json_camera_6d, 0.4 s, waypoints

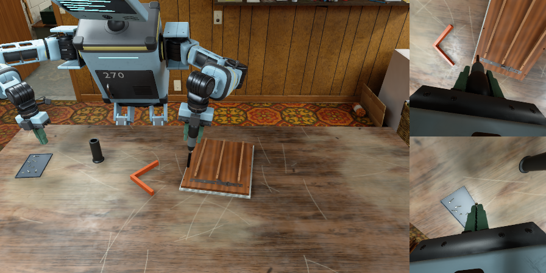R -639 17 1260, 13 83 55, 96 3 -27, 2. L -43 5 1112, -15 81 57, 98 18 0, 36. Base. Camera 1587, 0 -83 -56
{"right": {"position": [-0.639, 0.017, 1.260], "rotation": [0.240, -0.564, 0.790, 0.961, 0.026, -0.274], "gripper": 0.002}, "left": {"position": [-0.043, 0.005, 1.112], "rotation": [0.103, -0.557, 0.824, 0.984, 0.178, -0.002], "gripper": 0.036}, "base": [0.000, 0.000, 0.000]}

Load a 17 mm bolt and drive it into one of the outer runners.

{"right": {"position": [-0.558, -0.008, 1.250], "rotation": [0.605, -0.579, 0.547, 0.738, 0.150, -0.658], "gripper": 0.000}, "left": {"position": [-0.122, -0.049, 1.144], "rotation": [0.110, -0.560, 0.821, 0.893, 0.418, 0.166], "gripper": 0.000}, "base": [0.000, 0.000, 0.000]}
